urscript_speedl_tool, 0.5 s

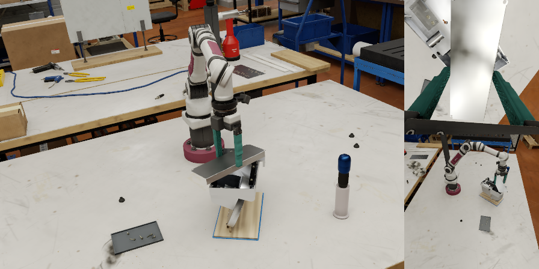R 18 575 986, 0 100 -6, 62 -4 -79, 73. Camera 818, -4 45 89, 99 10 0

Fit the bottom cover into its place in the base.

speedl(in_tool([0.026, -0.029, 0.003, 0.00, -0.01, -0.68]), a=5)
rq_move(28)
